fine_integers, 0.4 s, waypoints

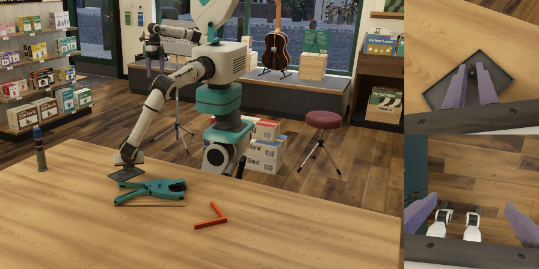R 485 -64 335, 0 0 -100, -1 -100 0, 128. L 264 535 22, 47 -56 -68, -76 -65 0, 18. Base. Camera -783 1871 868, 41 -83 -37, -89 -45 1
48518,-6385,33513,-31396,106,13,12800,26413,53514,2191,23658,-10929,10305,1816,0,0,0

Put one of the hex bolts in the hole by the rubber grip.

48519,-6387,33514,-31397,106,14,12800,26410,53520,1719,23605,-11007,10282,1313,1,0,0
